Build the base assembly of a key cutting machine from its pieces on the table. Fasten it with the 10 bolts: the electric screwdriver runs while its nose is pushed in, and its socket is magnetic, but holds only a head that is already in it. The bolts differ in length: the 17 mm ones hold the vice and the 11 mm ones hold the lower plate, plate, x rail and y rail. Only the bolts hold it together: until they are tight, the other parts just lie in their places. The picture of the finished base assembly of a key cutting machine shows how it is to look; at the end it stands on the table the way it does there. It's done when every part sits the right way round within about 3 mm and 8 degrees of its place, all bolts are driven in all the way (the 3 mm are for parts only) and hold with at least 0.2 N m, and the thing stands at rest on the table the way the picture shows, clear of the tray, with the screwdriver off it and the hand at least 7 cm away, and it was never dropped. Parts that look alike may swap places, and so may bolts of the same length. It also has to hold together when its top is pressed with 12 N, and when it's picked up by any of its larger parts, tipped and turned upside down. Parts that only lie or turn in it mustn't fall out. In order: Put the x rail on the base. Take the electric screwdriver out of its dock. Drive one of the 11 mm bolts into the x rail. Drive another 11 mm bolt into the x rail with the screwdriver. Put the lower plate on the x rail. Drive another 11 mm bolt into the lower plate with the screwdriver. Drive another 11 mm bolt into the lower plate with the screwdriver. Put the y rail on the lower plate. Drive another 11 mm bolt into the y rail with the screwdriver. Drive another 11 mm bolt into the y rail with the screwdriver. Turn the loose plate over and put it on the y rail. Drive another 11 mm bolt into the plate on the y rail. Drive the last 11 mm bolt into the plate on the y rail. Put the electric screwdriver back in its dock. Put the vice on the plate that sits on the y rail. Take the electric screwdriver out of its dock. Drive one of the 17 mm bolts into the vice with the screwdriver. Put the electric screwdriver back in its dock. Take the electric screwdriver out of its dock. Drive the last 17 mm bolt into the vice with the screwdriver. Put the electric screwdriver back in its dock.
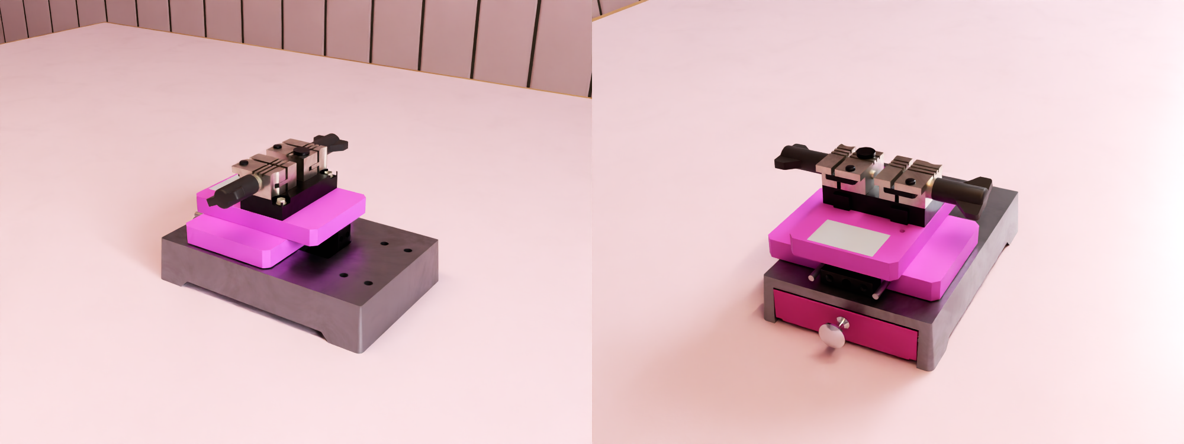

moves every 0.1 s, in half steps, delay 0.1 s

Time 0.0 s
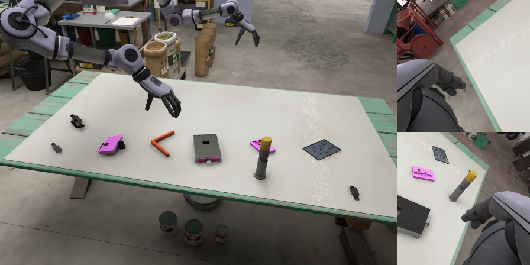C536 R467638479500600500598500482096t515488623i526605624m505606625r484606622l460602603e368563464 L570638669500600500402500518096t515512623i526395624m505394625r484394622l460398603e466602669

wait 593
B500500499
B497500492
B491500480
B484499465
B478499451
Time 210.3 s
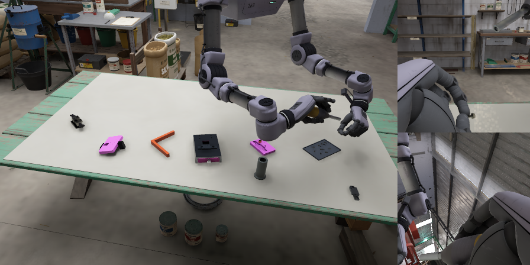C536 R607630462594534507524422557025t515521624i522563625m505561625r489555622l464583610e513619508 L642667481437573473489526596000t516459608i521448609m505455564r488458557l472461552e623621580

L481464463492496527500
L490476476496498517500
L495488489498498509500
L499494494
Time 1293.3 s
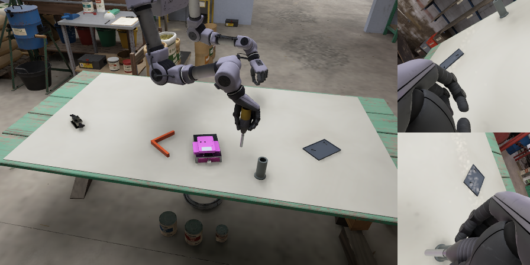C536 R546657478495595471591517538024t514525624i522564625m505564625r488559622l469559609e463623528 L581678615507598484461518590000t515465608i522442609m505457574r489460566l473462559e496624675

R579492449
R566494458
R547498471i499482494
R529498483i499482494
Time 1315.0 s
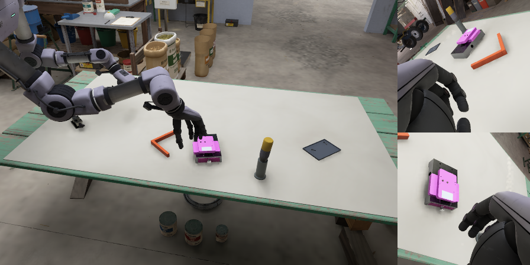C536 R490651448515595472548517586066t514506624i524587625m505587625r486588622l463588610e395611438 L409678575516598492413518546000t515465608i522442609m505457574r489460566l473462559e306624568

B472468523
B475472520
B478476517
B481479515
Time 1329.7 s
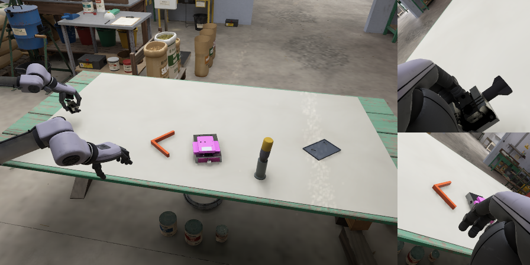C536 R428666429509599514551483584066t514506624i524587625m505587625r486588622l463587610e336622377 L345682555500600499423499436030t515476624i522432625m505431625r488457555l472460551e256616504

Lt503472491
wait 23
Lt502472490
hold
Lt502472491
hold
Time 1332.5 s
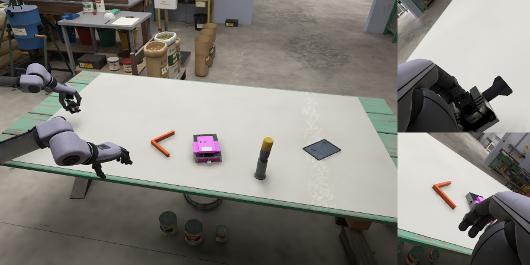C536 R428666429509599514551483584066t514506624i524587625m505587625r486588622l463587610e336622377 L345682555500600499423499436030t515476624i522432625m505430625r488457555l472460551e256616504

hold
hold
hold
hold
Lt503472491
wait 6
B503500497
B511499490
B522498481
B533497472
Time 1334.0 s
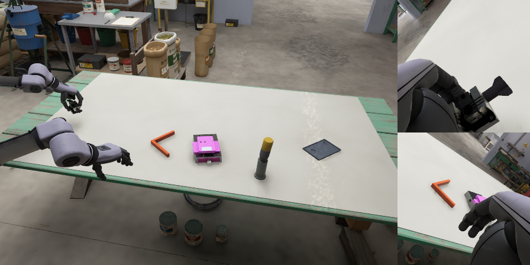C536 R430666427509599514553483583066t514506624i524587625m505587625r486588622l463587610e337622377 L349682555499600499422499437030t515476624i522432625m505430625r488457555l472460551e258616505

B543496463
B551495456
B557494450
B562493446
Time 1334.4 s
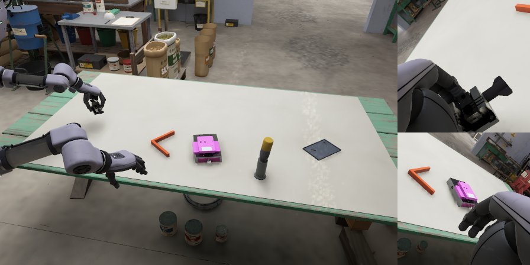C536 R445666417511599513562483577066t514506624i524587625m505587625r486588622l463587610e345622378 L379682553499600499415499447030t515476624i522432625m505430625r488457555l472460551e280616514

B565492444
B567491442
Lt504472491 B565492443
B564492444
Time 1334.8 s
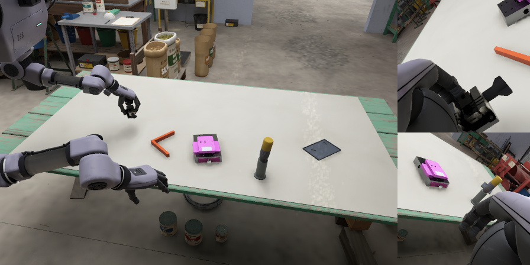C536 R464666399513599511574483565066t514506624i524587625m505587625r486588622l463587610e359621377 L423682544499600499407499462030t515476624i522432625m505430625r488457555l472460551e317616522

B559493448
L500498500500500498500t503472491 B551494455
Li499516495 B545495460
B535497469
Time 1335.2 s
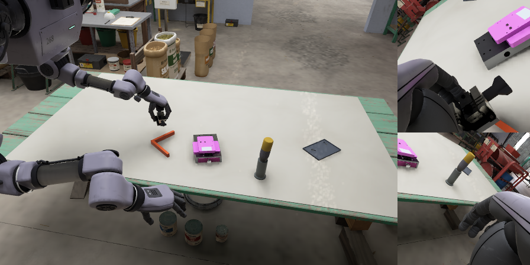C536 R477665380514599509583483553066t514506624i524587625m505587625r486588622l463587610e371621375 L459682530500600499403500476030t516476624i522432625m505431625r488457555l472460551e353616525

B526498477
B514499488
hold
hold
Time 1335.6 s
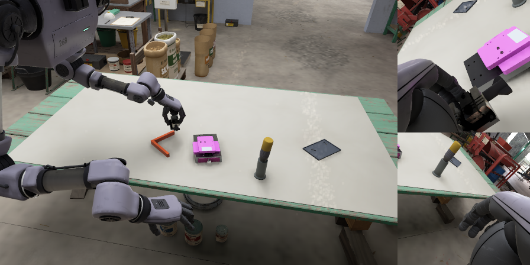C536 R482666373515599508586483548066t514506624i524587625m505587625r486588622l463587610e376622373 L472682524500600499402500482030t516476624i522432625m505431625r488457555l472460551e369616524

hold
Lt502472491
hold
hold
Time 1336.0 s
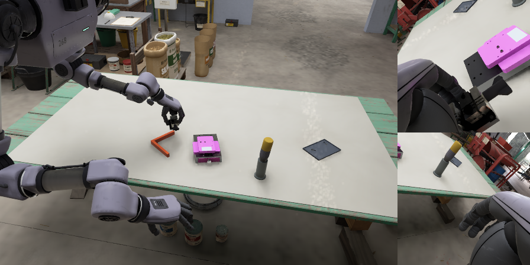C536 R481666373515599508586483548066t514506624i524587625m505587625r486588622l463587610e376622373 L471682524500600499402500482030t515476624i522432625m505431625r488457555l472460551e369616524

hold
hold
hold
Lt503472491
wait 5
L504496499500504500500
L507496496500510500500
L516496490500520500500
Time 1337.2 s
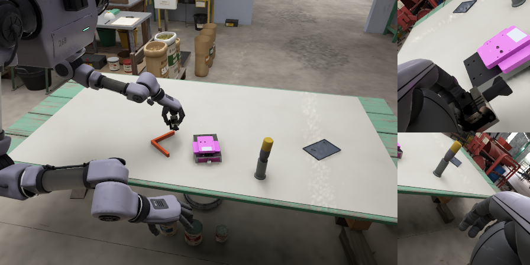C536 R481666373515599508586483548066t514506624i524587625m505587625r486588622l463587610e376622373 L472682524500600499401500483030t515476624i522432625m505431625r488457555l472460551e369616524

L527496485500532500500
L537494481500544500500
L542494478500552500500
L546494475500556500500
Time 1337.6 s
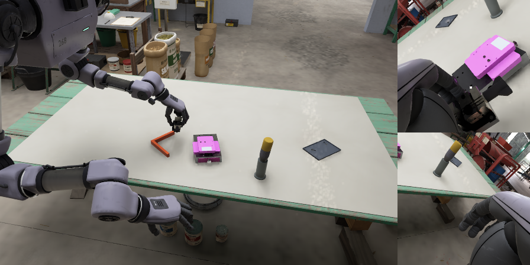C536 R481666373515599508586483548066t514506624i524587625m505587625r486588622l463587610e376622373 L477682521499600500400499506030t515476624i522432625m505431625r488457555l472460551e374618528

L548492475498558500500m500513496
L546490475498556500500
L546490475498558500500
L547492473498558500500
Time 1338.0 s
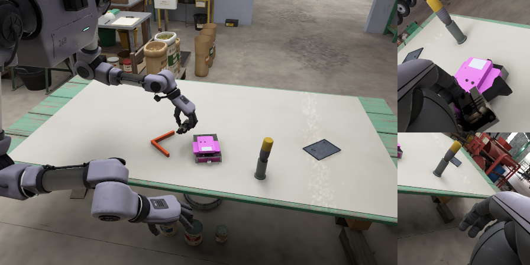C536 R481666373515599508586483548066t514506624i524587625m505587625r486588622l463587610e376622373 L486681515499600500411499546030t515476624i522432625m505430625r488457555l472460551e387621536

L548492475498558500500
L546492475499556502500
L546492475500556502500
L547492473500558500500
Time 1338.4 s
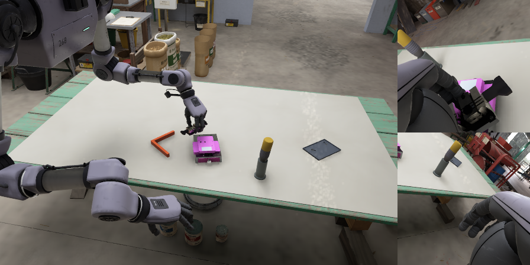C536 R481666373515599508586483548066t514506624i524587625m505587625r486588622l463587610e376622373 L496681510499600500439499579030t515476624i522432625m505430626r488457555l472460551e404624539

L543492474498556500500
L538498479499550502500m500514495
L533504482499542502500
L525512486498530500500
